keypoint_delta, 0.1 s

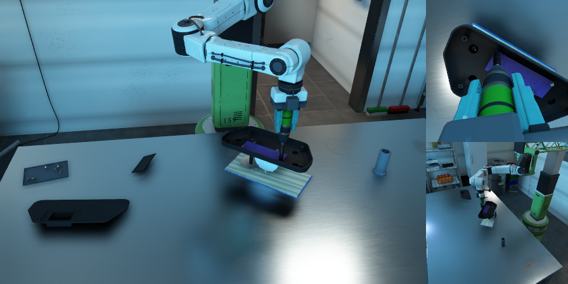R 219 597 995, 0 100 0, -99 0 -13, 35. Base. Camera 844, 0 55 84, 100 0 0

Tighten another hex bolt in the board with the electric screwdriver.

R500501500465501495535501504 B500500500
